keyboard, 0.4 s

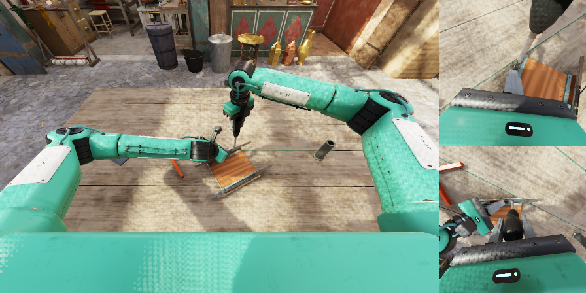R 71 447 455, 1 100 -1, 81 0 59, 37. L 32 592 432, 51 70 50, 71 0 -71, 0. Base. Head 0 52. Camera 642, 0 79 61, 100 0 0

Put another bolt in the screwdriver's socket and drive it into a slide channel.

R> a1 f4 w1 x9
